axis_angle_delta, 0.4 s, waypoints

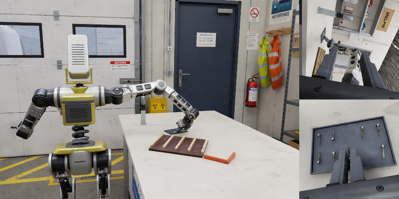R 138 -664 779, 66 26 -71, 37 -93 0, 6. L 399 73 971, 0 -100 0, 0 0 100, 40. Base. Camera -1454 -123 1301, 96 -20 -17, -20 -98 0

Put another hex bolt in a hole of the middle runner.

right position: -1.0 0.4 2.9; rotation: -0.11 0.98 -0.18 3.1; gripper: 0.0
left position: 0.0 0.0 0.0; rotation: 0.24 0.95 0.19 0.1
base: 0.0 0.0 0.0
